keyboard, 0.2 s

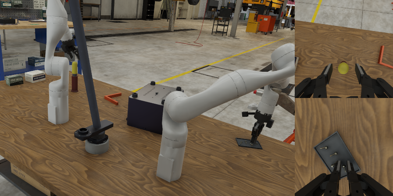R 592 597 1164, -14 99 -7, 61 14 78, 13. L -434 388 1689, 22 87 45, 90 0 -44, 57. Camera 627, 3 35 94, 100 -10 0

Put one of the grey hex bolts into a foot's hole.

R> x8
